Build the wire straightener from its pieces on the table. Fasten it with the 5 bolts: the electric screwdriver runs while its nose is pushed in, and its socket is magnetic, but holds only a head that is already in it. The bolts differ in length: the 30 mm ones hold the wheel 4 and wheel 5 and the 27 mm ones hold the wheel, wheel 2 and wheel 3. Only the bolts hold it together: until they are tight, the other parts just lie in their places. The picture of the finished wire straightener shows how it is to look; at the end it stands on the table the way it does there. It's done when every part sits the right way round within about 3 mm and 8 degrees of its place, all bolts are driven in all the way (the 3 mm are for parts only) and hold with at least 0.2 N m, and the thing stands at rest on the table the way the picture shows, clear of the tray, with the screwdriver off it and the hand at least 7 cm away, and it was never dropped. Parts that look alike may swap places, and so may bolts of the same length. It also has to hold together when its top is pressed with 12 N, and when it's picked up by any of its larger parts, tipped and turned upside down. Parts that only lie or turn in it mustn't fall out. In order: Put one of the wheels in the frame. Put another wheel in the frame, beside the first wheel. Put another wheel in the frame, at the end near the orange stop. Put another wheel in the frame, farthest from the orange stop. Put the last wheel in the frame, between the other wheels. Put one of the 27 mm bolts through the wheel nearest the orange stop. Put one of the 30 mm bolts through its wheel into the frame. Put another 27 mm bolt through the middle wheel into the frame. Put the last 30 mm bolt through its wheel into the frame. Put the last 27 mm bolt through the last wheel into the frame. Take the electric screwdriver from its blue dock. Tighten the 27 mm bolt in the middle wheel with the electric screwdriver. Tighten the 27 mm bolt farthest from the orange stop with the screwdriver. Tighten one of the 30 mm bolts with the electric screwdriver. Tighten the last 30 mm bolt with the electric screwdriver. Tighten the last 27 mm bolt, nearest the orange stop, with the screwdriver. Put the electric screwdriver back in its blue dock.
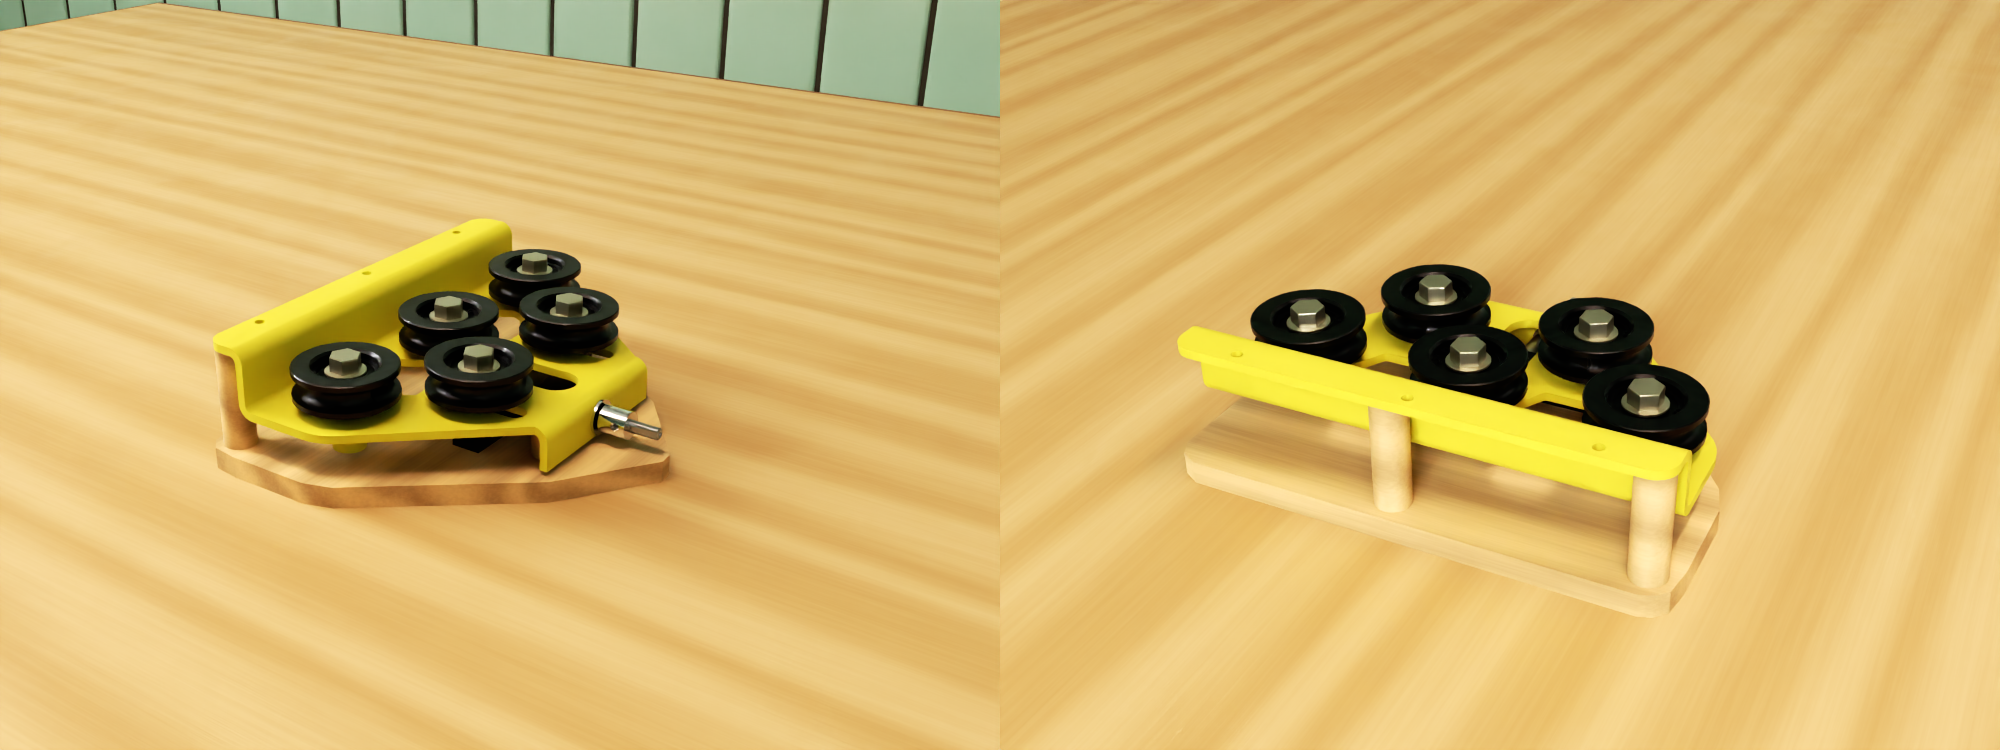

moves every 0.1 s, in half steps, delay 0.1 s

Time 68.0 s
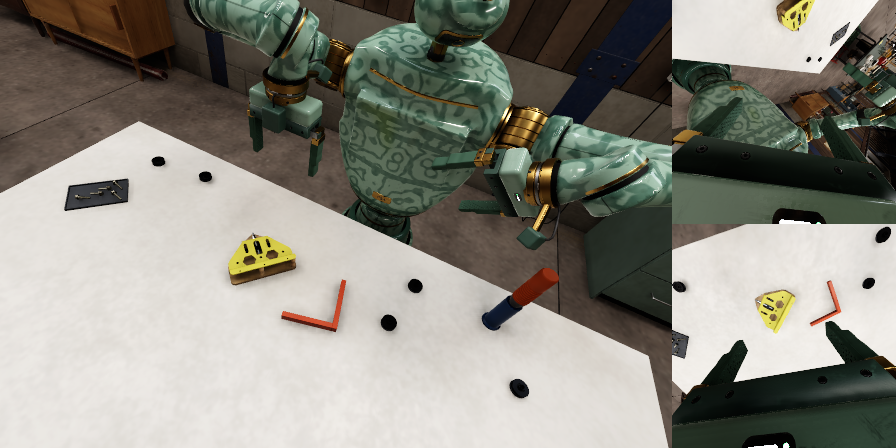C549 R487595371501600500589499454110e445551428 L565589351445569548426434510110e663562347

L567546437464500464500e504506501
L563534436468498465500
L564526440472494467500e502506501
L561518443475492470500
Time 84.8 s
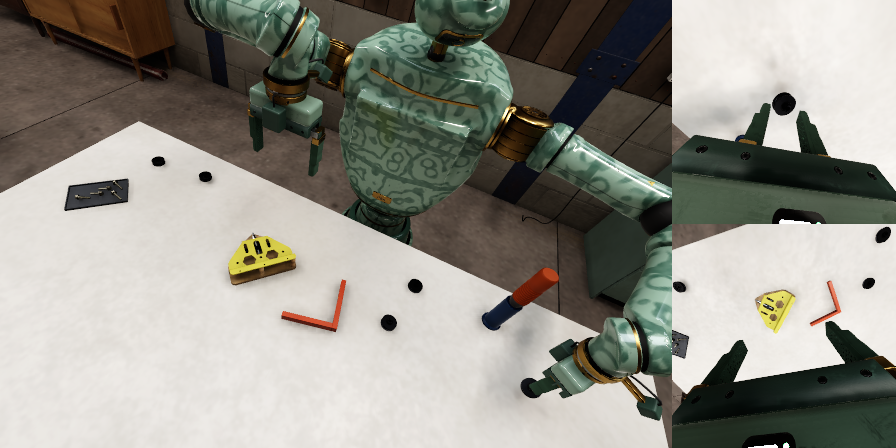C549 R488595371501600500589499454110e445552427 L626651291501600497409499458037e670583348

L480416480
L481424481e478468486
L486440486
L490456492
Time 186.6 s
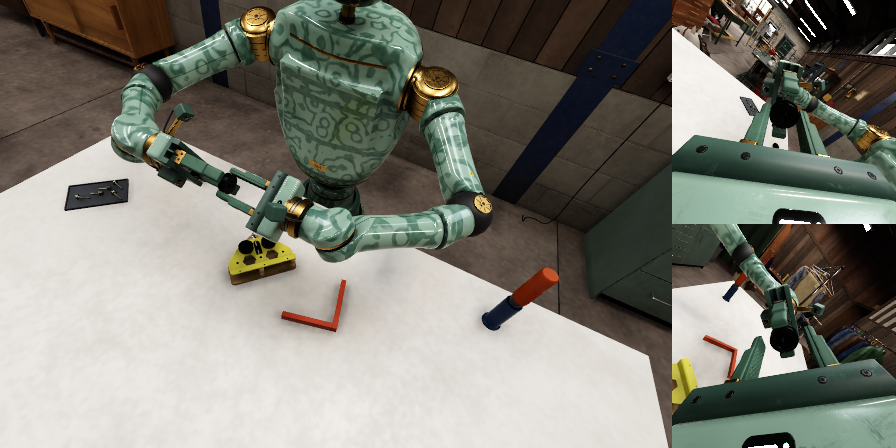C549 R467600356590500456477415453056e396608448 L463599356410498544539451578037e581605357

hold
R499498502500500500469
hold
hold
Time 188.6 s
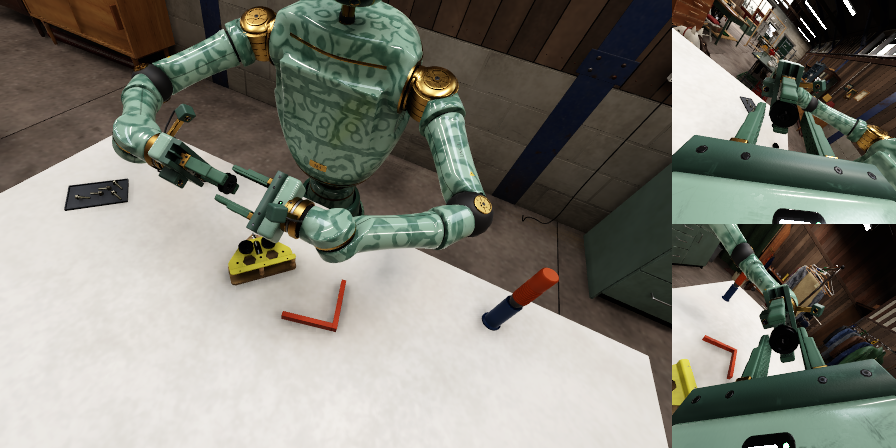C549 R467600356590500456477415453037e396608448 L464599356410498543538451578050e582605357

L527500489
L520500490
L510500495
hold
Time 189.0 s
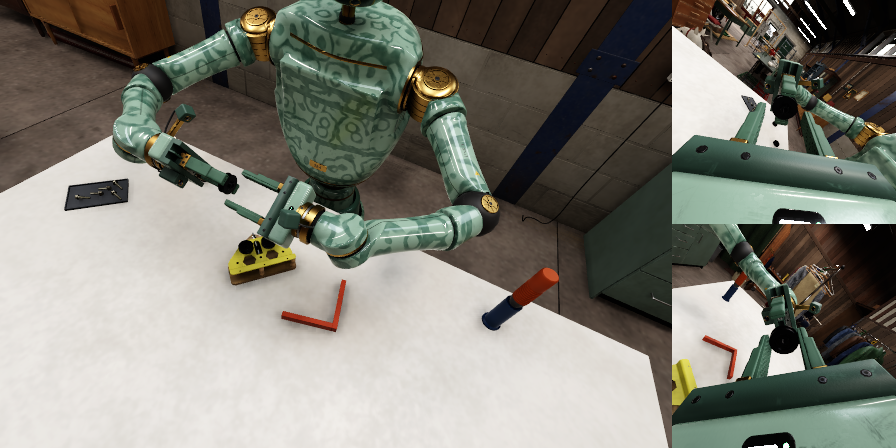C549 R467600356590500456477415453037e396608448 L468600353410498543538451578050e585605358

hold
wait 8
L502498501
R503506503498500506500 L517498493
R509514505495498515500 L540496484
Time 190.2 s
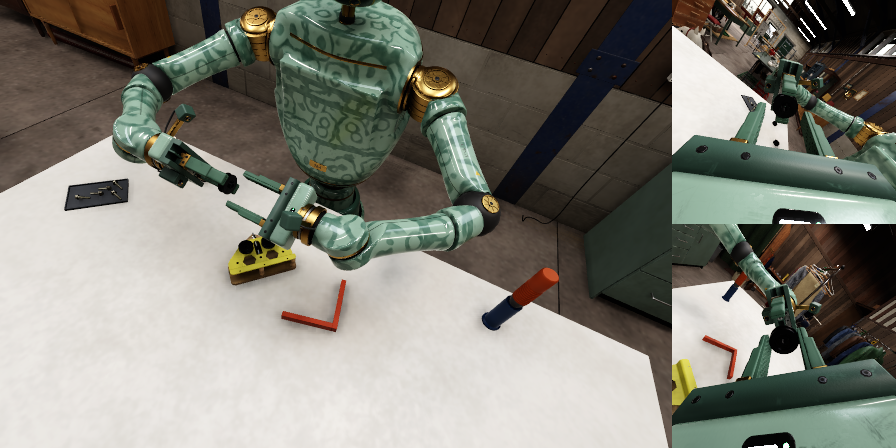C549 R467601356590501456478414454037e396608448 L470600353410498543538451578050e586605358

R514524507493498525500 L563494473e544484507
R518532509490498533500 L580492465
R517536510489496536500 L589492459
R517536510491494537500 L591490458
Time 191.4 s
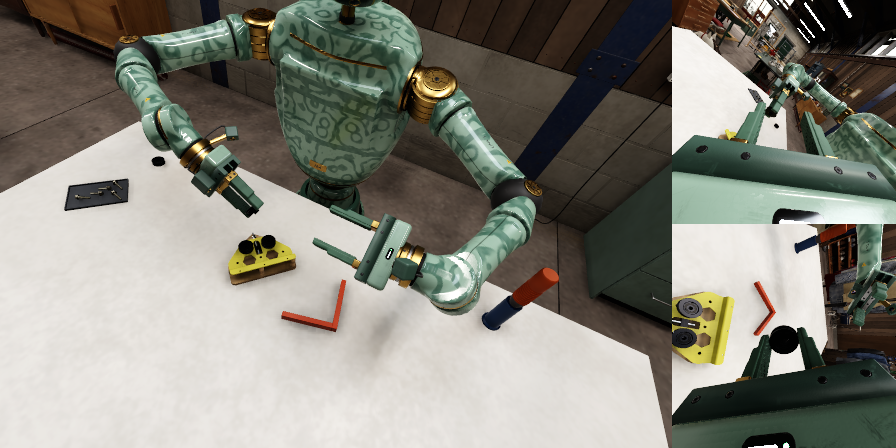C549 R476624361574557464551418474037e396589440 L507597335410498543538451578050e606599365

R513536511494484534500
R513534511496484535500
R515532512496482535500
R514532514497482533500
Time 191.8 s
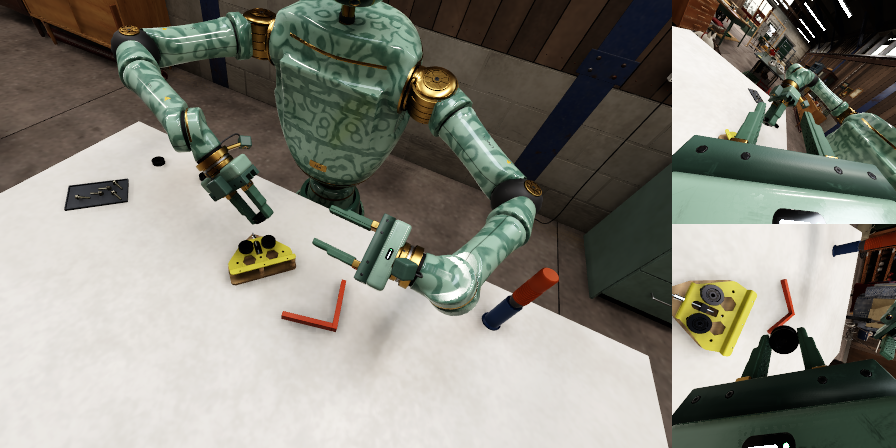C549 R479632363562573471573433485037e400582434 L507597335410498543539451578050e606599364

R514534514499480533500
R512534513499480533500
R512532513499480532500
R514532514502478530500
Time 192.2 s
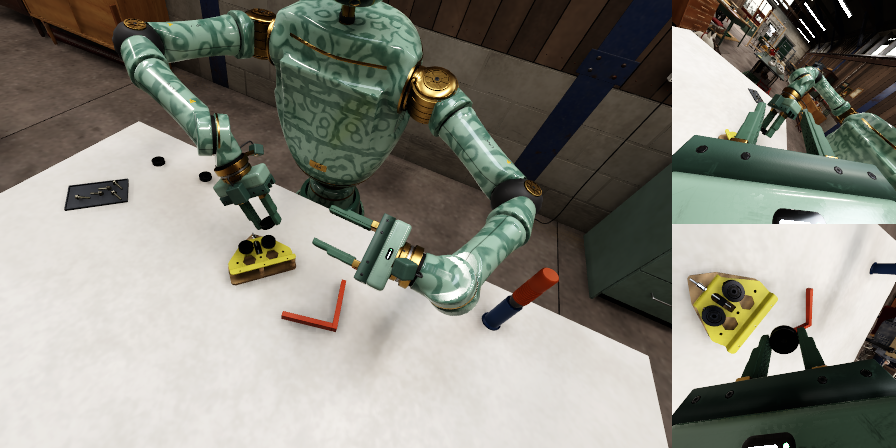C549 R481639366546586478588452497037e407576428 L507597335410498543539451578050e606599364

R512534513504476531500
R512534513504476531500
R512532515504478531500
R512532515504478529500
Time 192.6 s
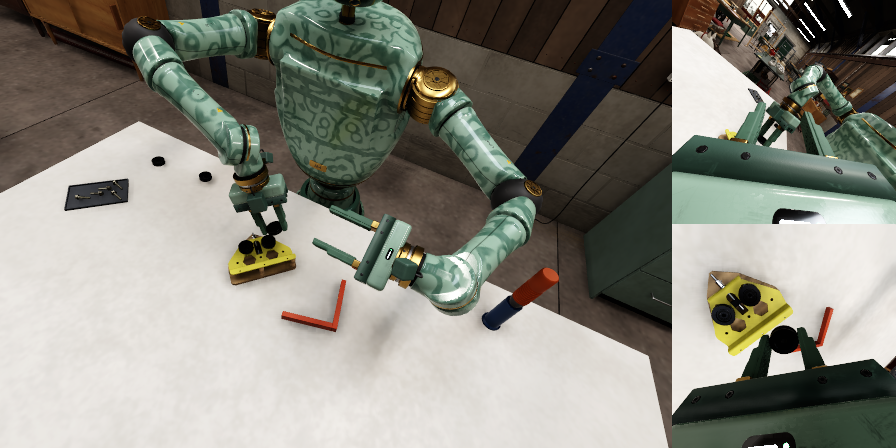C549 R483647368529595487595473512037e417572420 L507597335410498543539451578050e606599364

R512532515507476528500
R510530514507474528500
R508528513508474526500
R509528512508476526500
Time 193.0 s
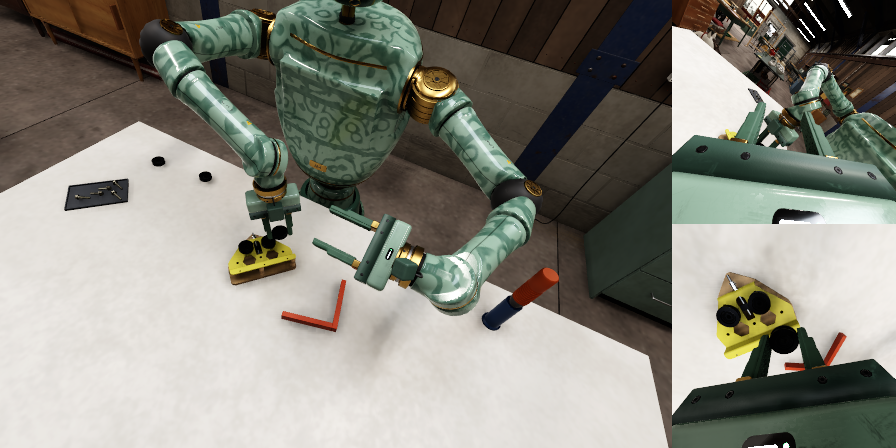C549 R485653371510599496595491529037e428570414 L507597335410498543539451578050e606599364

R509532510508482520500
R508536507504490512500
R505540504
R501542503
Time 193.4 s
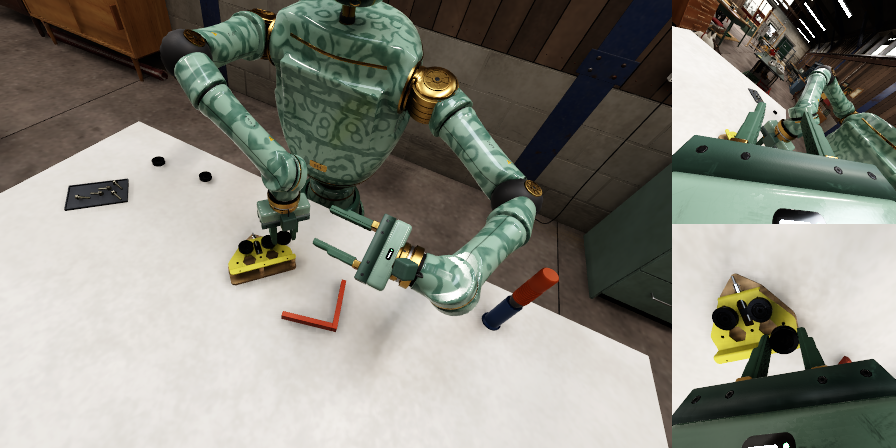C549 R487661372500600501593499538037e436573411 L507597335410498543539451578050e606599364

R499530502500500500500
R499512502
hold
hold
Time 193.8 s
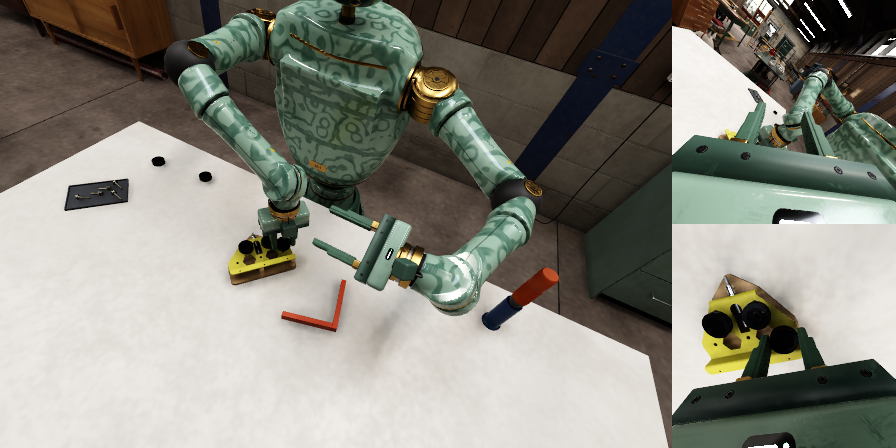C549 R487665372500600501593499538037e437576410 L507597335410498543539451578050e606599364

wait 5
R500502500
R500506500
R500510500
R500510500
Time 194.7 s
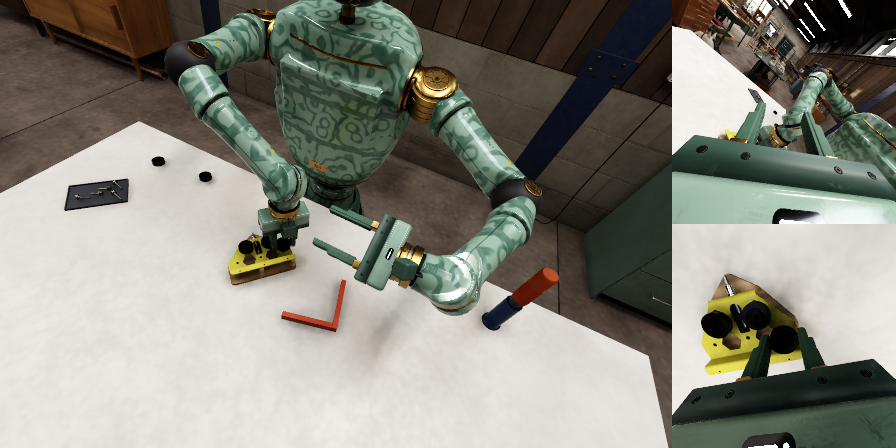C549 R487666372500600501593499538037e437577410 L507597335410498543539451578050e606599364

R500510500
R500510500
R500510500
R499510502
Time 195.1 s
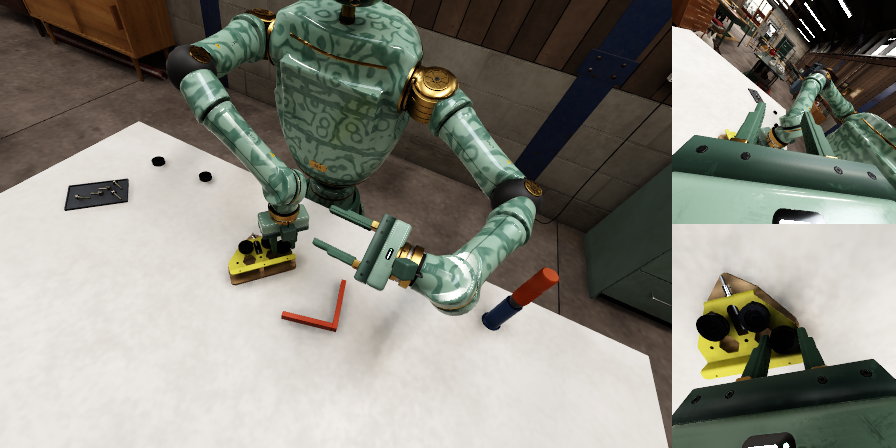C549 R487669372500600501593499538037e438578410 L507597335410498543539451578050e606599364

R499510502
R499510502
R499510502
hold
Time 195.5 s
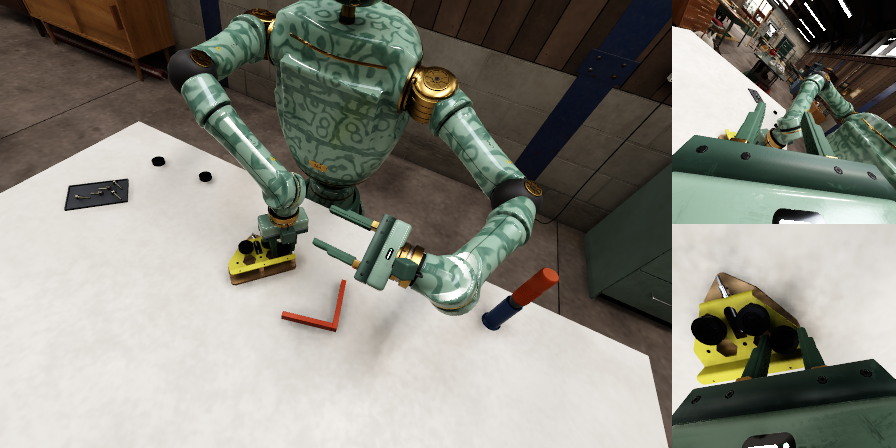C549 R487671372500600501593499538037e438580410 L507597335410498543539451578050e606599364

R500498500
hold
hold
hold
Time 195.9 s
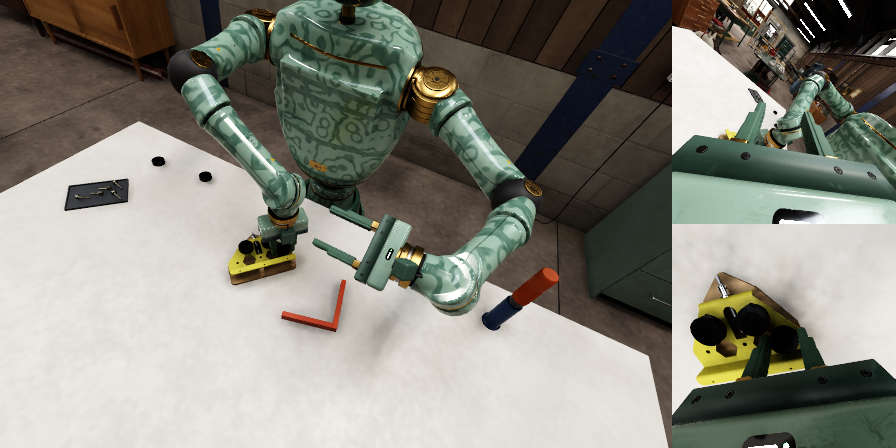C549 R486671372500600501593499538037e438580410 L507597335410498543539450578050e606599364

hold
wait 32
R501500503500500500514
R501500503500500500506
hold
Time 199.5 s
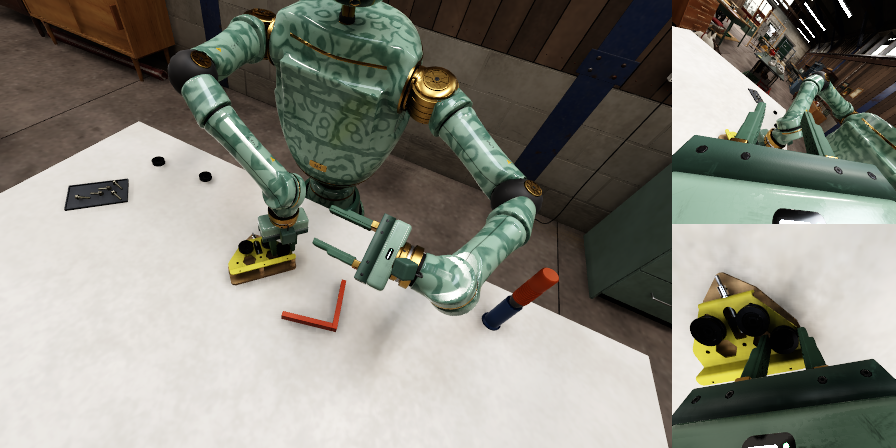C549 R487671372500600501593499538042e438580410 L507597335410498543539451578050e606599364

R500498500
R500496500
R499478502
R496454505500502500500
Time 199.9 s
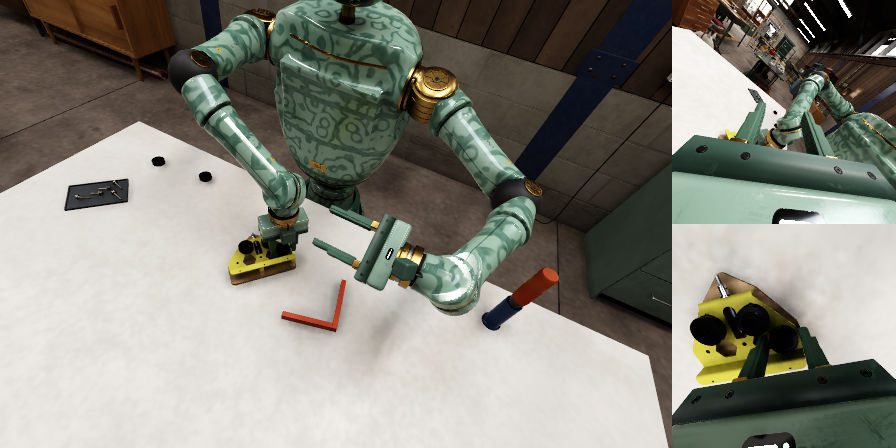C549 R487669372500600501593499538043e438578410 L507597335410498543539450578050e606599364

R490448511500510500500
R485460518500522500500
R480476520500532500500
R477486522500538500500
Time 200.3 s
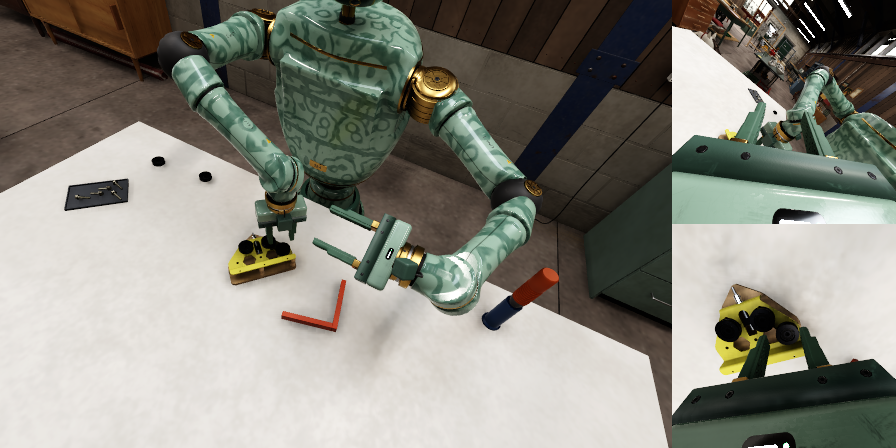C549 R484661375500600500597500524043e433572412 L507597335410498543539451578050e606599364

R477492524500540500500
R474496525500540500500
R472496524502538501500
R472496526502538501515
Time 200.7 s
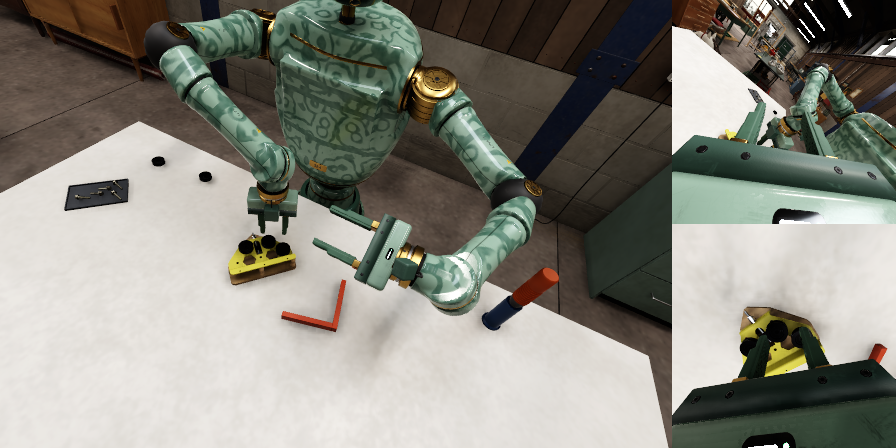C549 R479660380501600500600499495043e426570415 L507597335410498543539451578050e606599364

R474498527500538500500
R474498525500538500500
R474496525500540500500
R475496523500540500500
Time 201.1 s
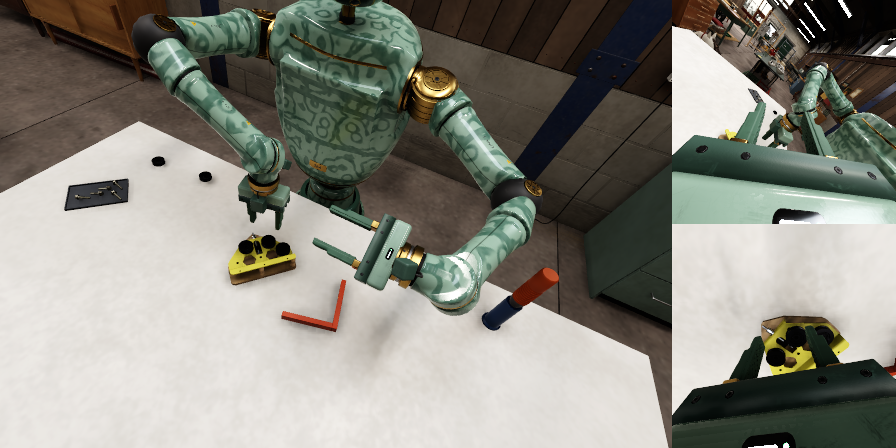C549 R473659386501600500594499466058e420569419 L507597335410498543539451578050e606599364

R476498525500538500500
R475500527502538501500
R474500527502538501500
R474498527500538500500
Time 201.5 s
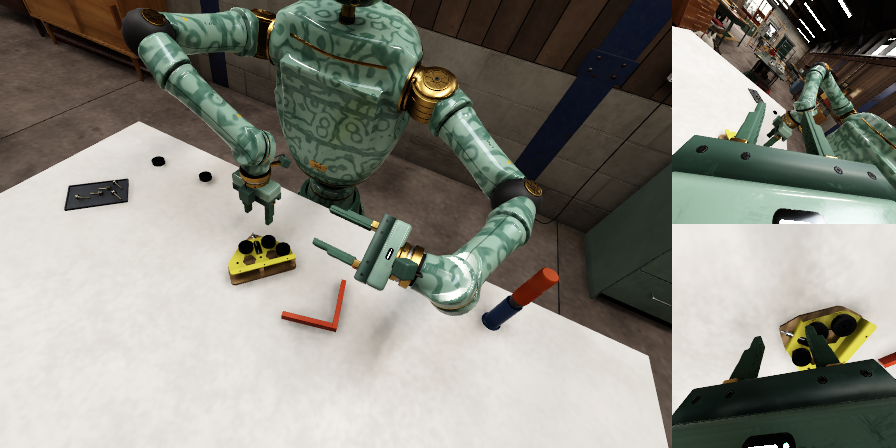C549 R468659391501600500581500441058e414569423 L507597335410498543539451578050e606599364

R475498527500538500500
R475498527500538500500
R476498525500540500500
R476498525500540500500
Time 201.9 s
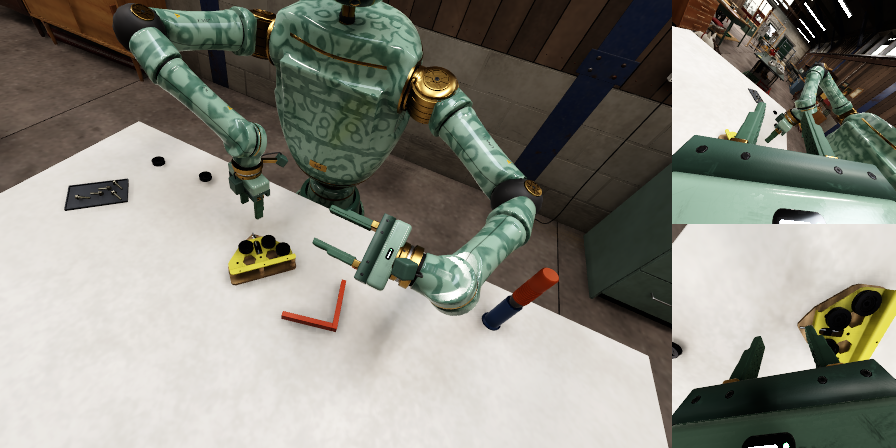C549 R463659397501600499560499420058e408569428 L507597335410498543539451578050e606599364

R476498525502538501500
R474500525502538501500
R474500525500538500500
R474502527500538500500
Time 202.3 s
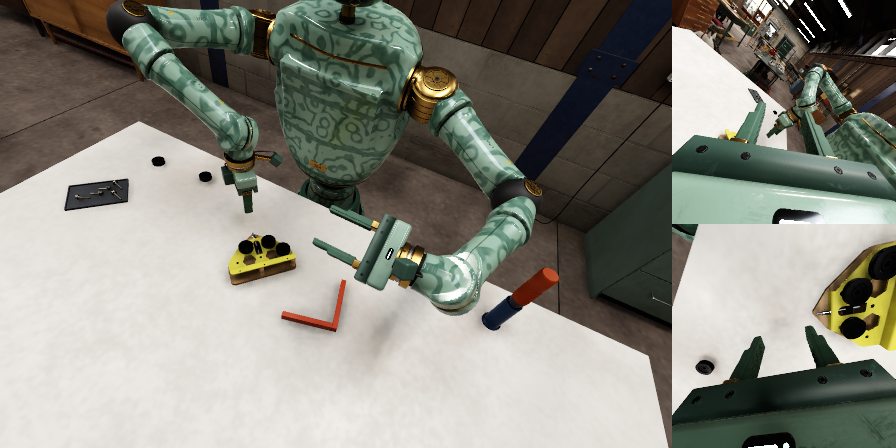C549 R458659402501600500535499406058e402570433 L507597335410498543539451578050e606599364

R474502527500538500500
R476502525500540500500
R476502525500540500500
R476502525502538501500
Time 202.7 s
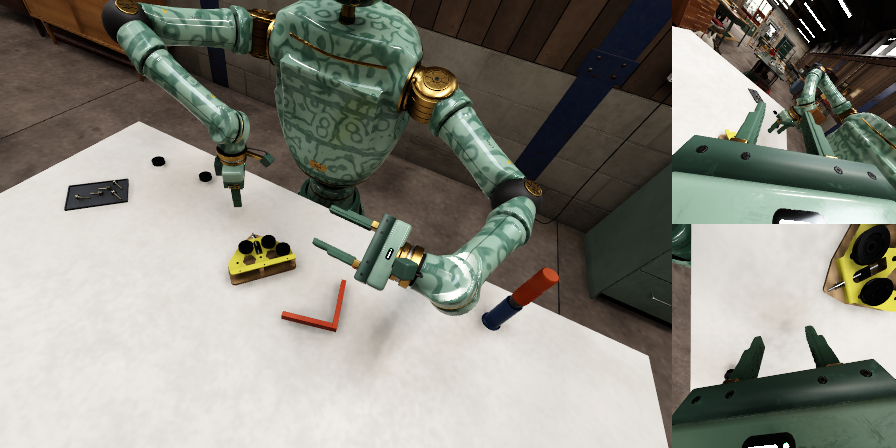C549 R453659407501600499506499400058e396572440 L507597335410498543539451578050e606599364

R476500525501538503500
R474500525499538502500
R476502525500538500500
R476502525500538500500
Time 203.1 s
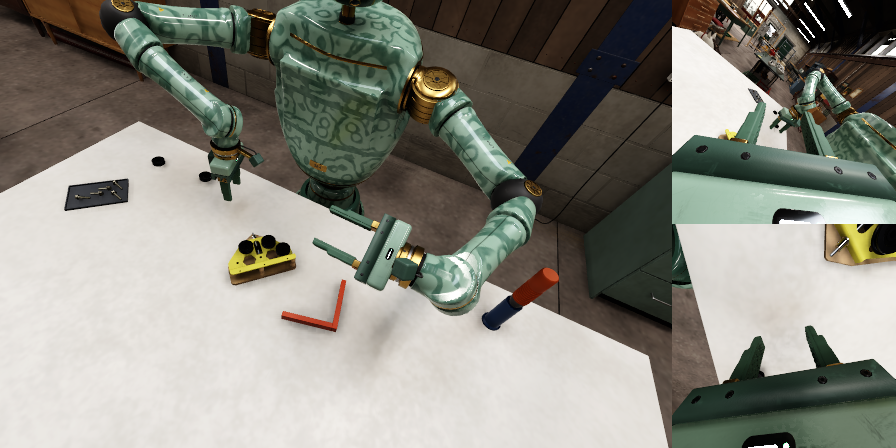C549 R448660413500600500478500402058e392574447 L507597335410498543539451578050e606599364

R476502525500538500500
R475502527500540500500
R474504527500540500500
R472504524500538500500
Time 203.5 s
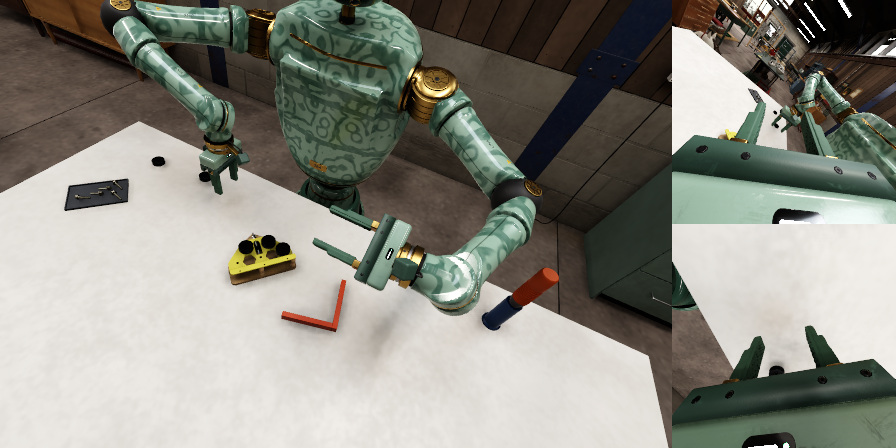C549 R443661418500600499451499413058e387576455 L507597335410498543539451578050e606599364

R474502525500538500500
R474502527500538500500
R474502527502538501500
R474504527502540501500
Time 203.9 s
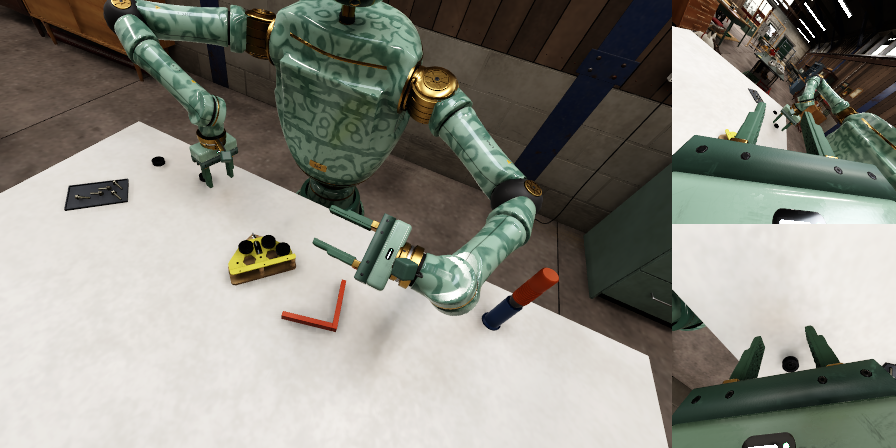C549 R437661423500600500428500430058e384578465 L507597335410498543539451578050e606599364

R476504525499540502500
R476504525499538502500
R476504525500538500500e493504542
R476504525500538500500
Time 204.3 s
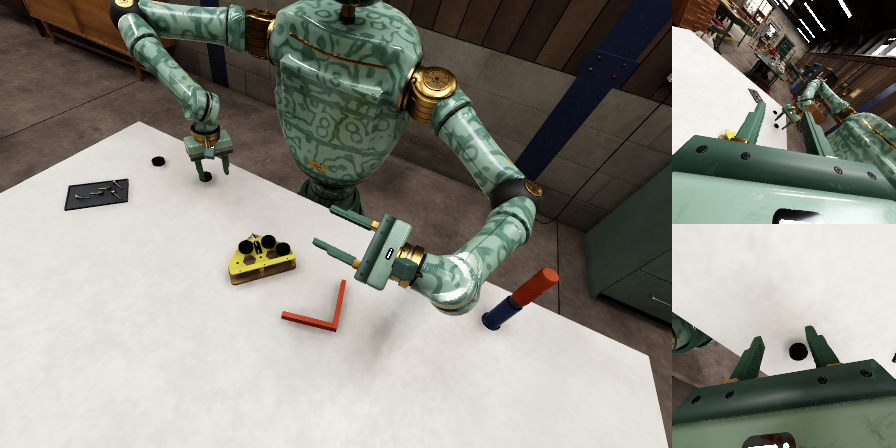C549 R432662428500600499411500454058e382580475 L507597335410498543539451578050e606599365

R474504525500538500500
R474506525502540501500
R474506525500540500500
R474506525500538500500
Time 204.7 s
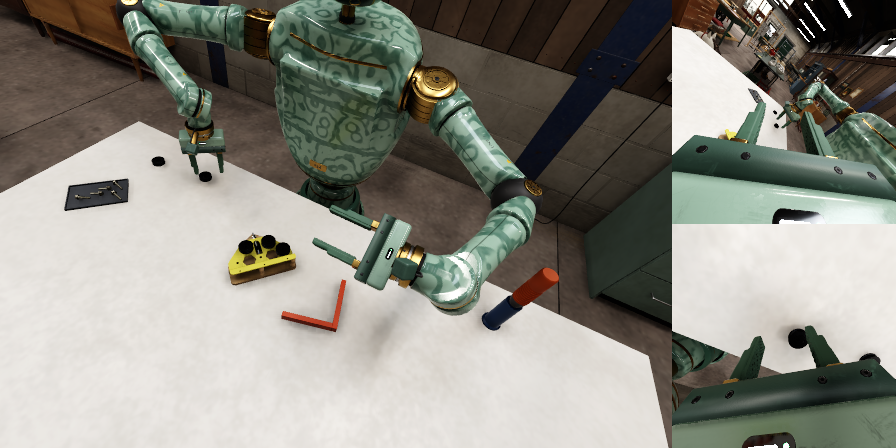C549 R427664432500600500402500482058e382582485 L507597335410498543539450578050e606599365

R474506525500538500500
R477504524499536502500
R480504520501530503500
R486502516502522501500
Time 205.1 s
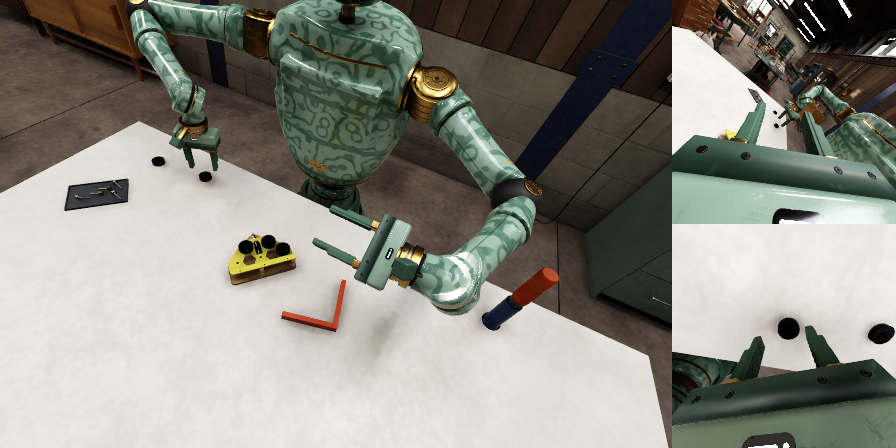C549 R421665437499600500400499508058e382584494 L507597335410498543539451578050e606599365

R492502510500514500500
hold
hold
hold
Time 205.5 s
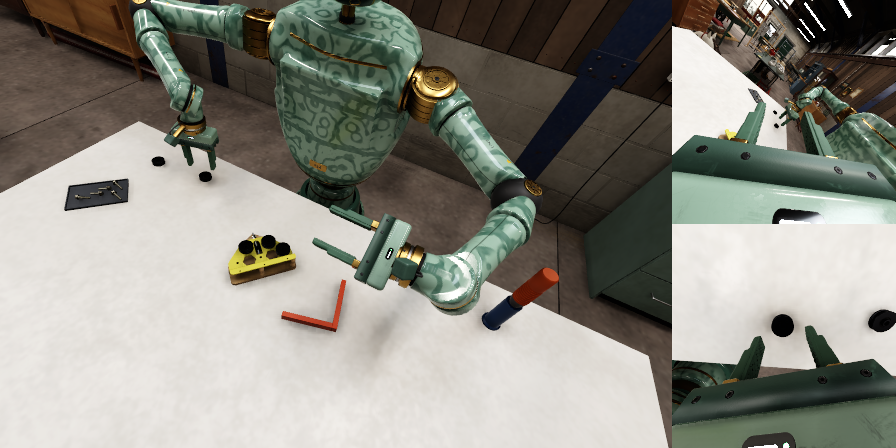C549 R420665438499600500401499514058e382584496 L507597335410498543539451578050e606599365

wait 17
R500506500
R502522501
R504536501
R504542501
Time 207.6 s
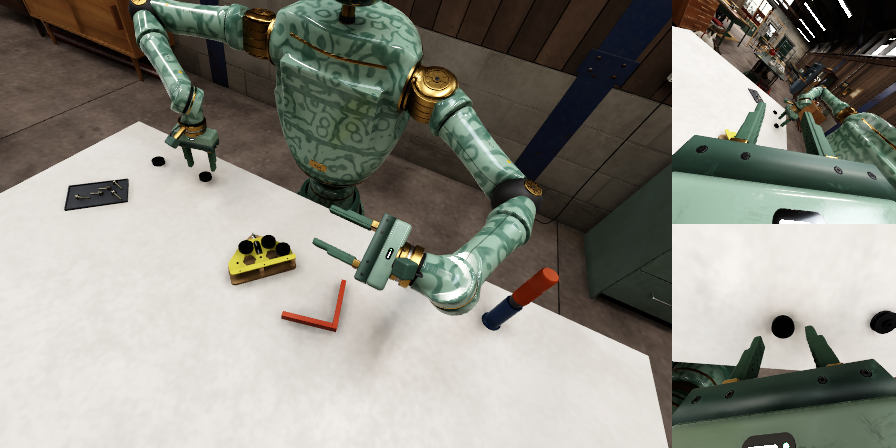C549 R420668438499600500401499514058e382586494 L507597335410498543539451578050e606599365

R502540501
R499534502e500506483
R497524501
R498512499
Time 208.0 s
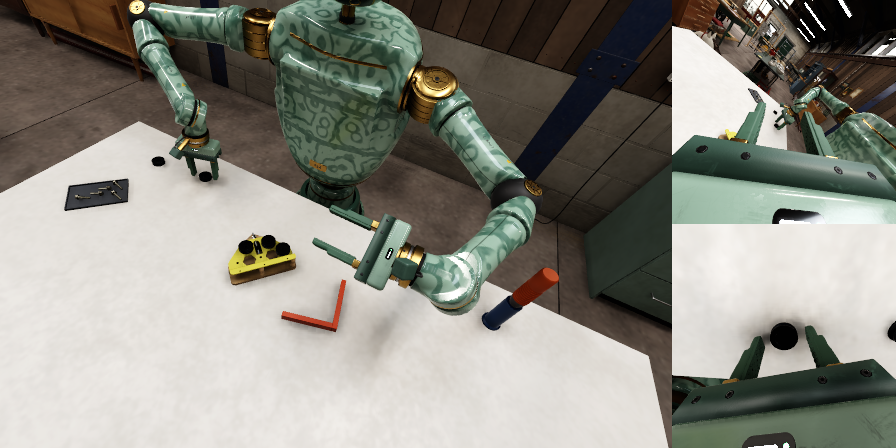C549 R421677438499600500401499514058e382587490 L507597335410498543538451578050e606598365

hold
hold
R501498503500500500467
hold
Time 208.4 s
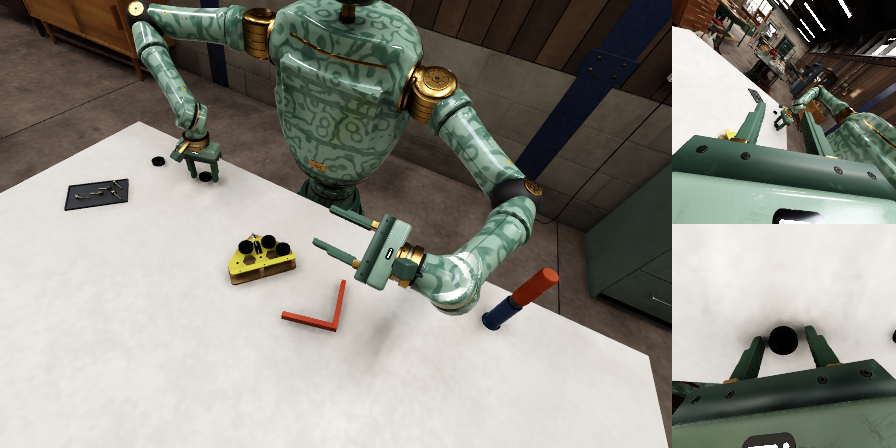C549 R420678438499600500401499514057e382587490 L507597335410498543538451578050e606599365

hold
hold
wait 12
R500492500
R503470499
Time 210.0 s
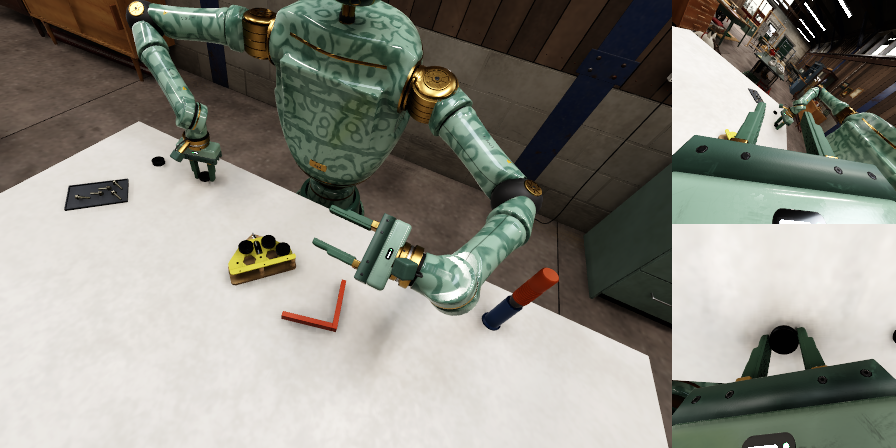C549 R420677438499600500401499514037e382587491 L507597335410498543539451578050e606599365

R507448492500498500500
R518436468500494500500
R529438442500488500500
R540452423500484500500
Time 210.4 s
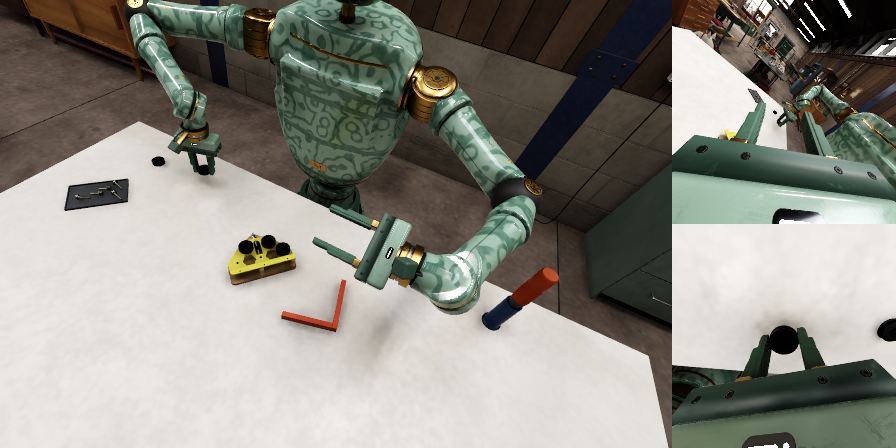C549 R424665432499600500400499509037e382583486 L507597335410498543539451578050e606598365

R547466411500484500500e509478384
R550474407501484498500
R548478407500482500500
R548482407498482499500
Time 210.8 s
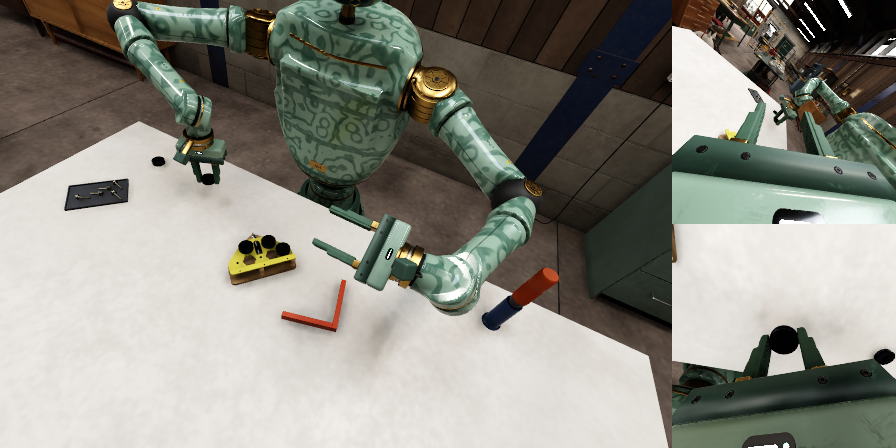C549 R434659412499600501400499497037e385579461 L507597335410498543539451578050e606599364

R549484409498482499500
R547486409498482499500
R547490409498484499500
R547492409498484499500
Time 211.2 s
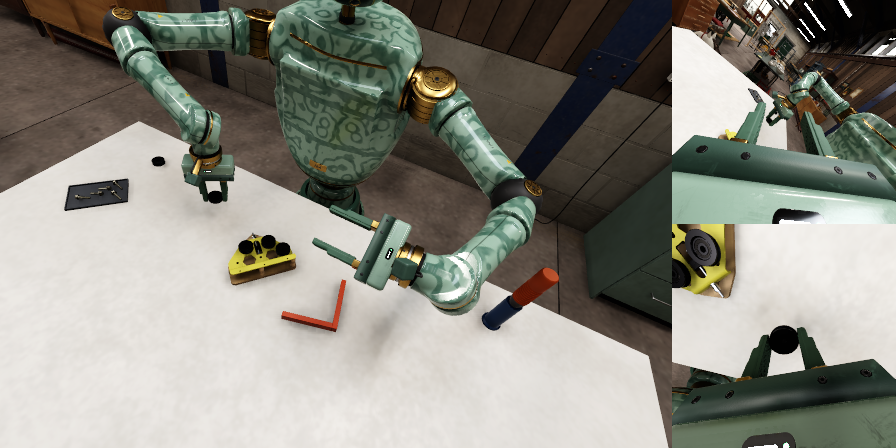C549 R445656393500600500401500484037e394579442 L507597335410498543538451578050e606599364

R548494407498482499500
R546496408498482499500
R546500408498482499500
R545504410498482499500
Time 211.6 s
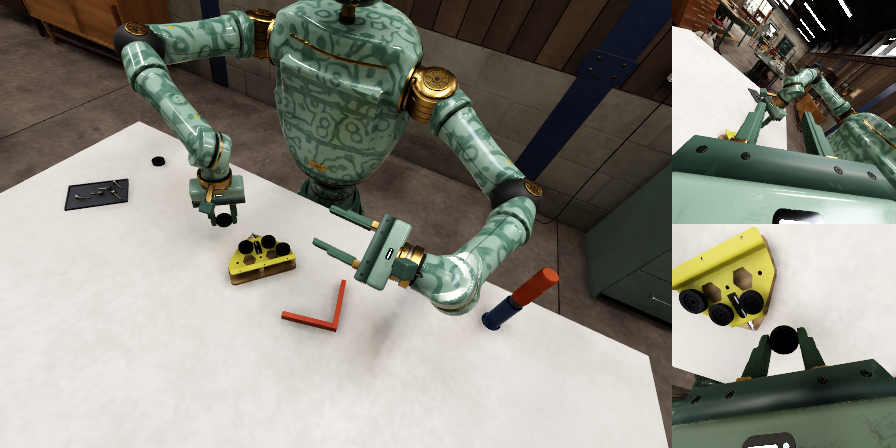C549 R455655373500600501404500471037e408579426 L507597335410498543538451578050e606599364

R543512420497484501500
R532526441497488501500
R517536464
R507542481498498499500
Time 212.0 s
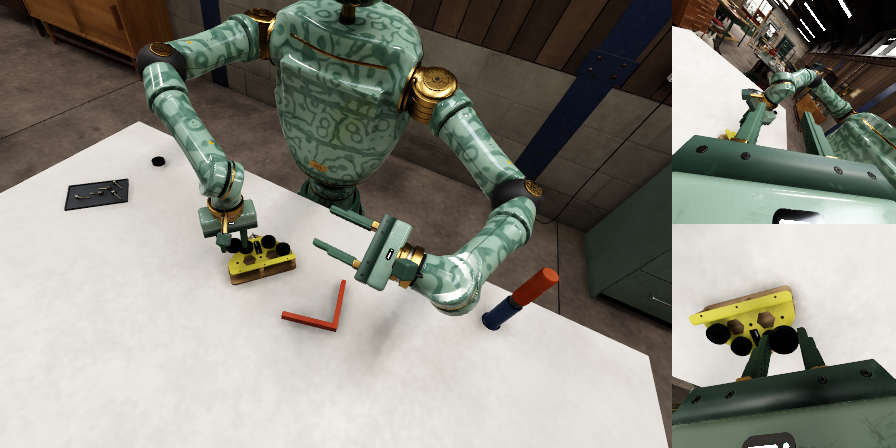C549 R462660360500600501407500463037e421584417 L507597335410498543538451578050e606599364

R500538494
R498522499
hold
R499498502
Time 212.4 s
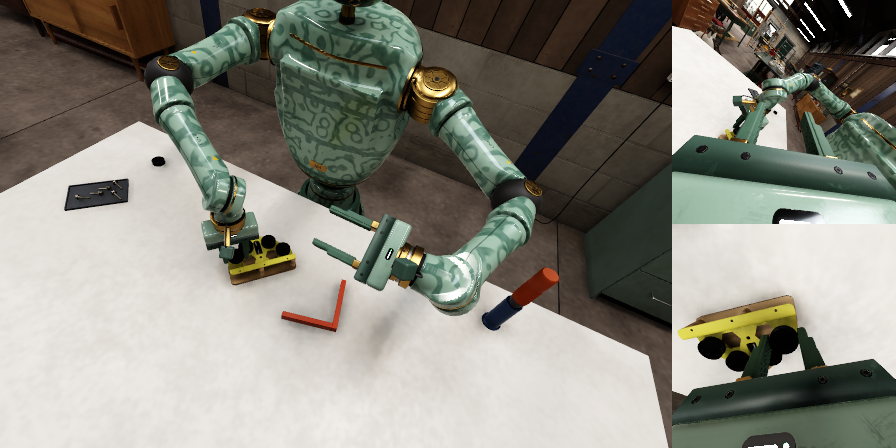C549 R462666359500600500407500462037e422587416 L507597335410498543539451578050e606599364

hold
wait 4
R499500502
R500504500
R502510501
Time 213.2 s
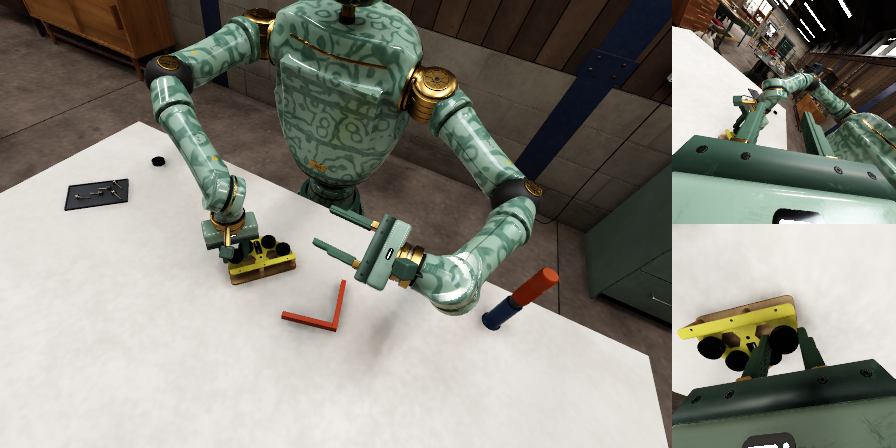C549 R462666359500600500407500463037e422588416 L507597335410498543539451578050e606599364

R502512501
R501510503
R501510503
R501510503
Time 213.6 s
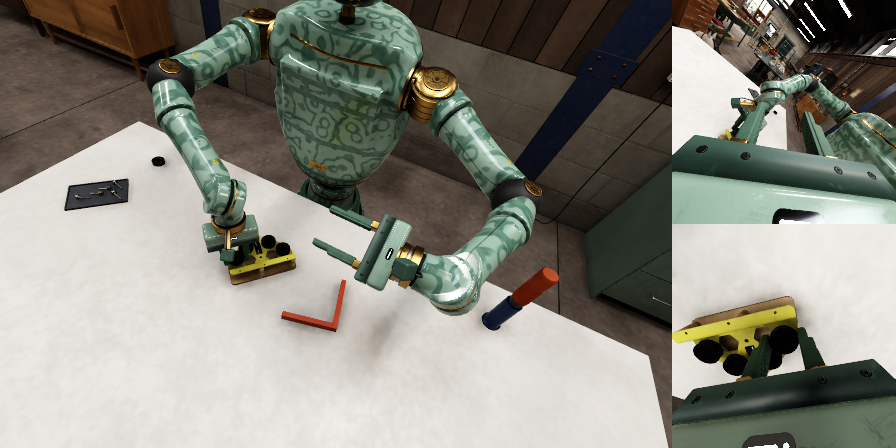C549 R463668359500600500407500463037e423589416 L507597335410498543539451578050e606599364

R502510501
R502508501
R499508502
R499508502
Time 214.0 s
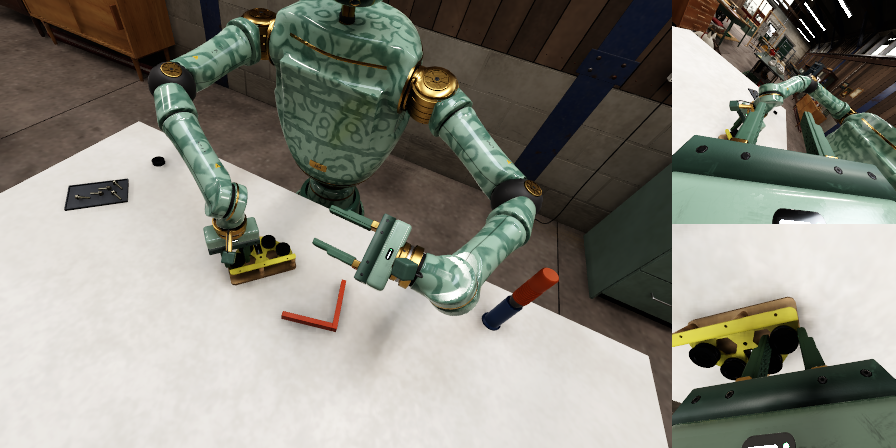C549 R463670359500600500407500462037e423590416 L507597335410498543539451578050e606599364

hold
R500498500
hold
hold
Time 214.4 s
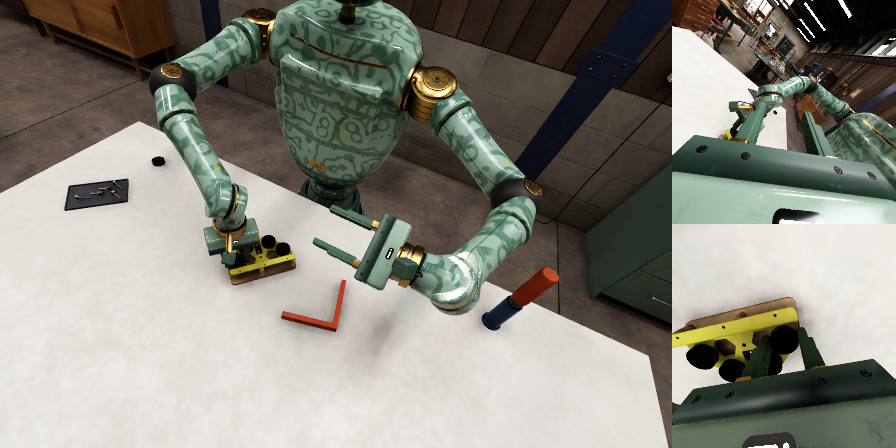C549 R463671359500600500407500463037e423591416 L507597335410498543539451578050e606599364

hold
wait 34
R501500503500500500514
R501500503500498500506
hold
